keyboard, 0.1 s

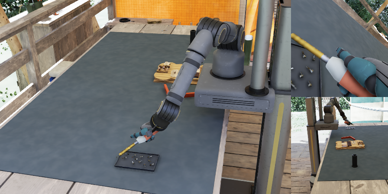R -20 786 1138, 0 100 1, -59 -1 81, 0, tips 56 80 66, 17 27 71, 4 21 59. Base. Camera 831, -2 46 89, 100 4 0

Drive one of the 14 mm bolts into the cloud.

-
